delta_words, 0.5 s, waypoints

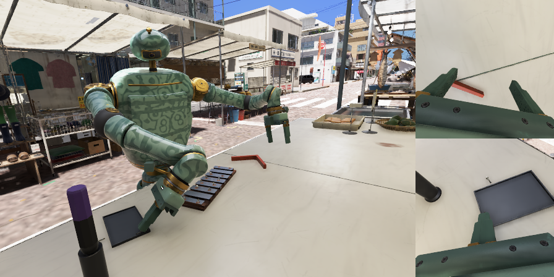R -186 351 483, -64 71 -30, -42 0 91, 0. L 309 271 941, 12 98 -17, 39 -20 -90, 105. Base. Camera 374, -1 25 97, 100 5 0

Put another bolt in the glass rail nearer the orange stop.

R left 18 near 8 tipaway 0 open 1 L right 0 B500500500
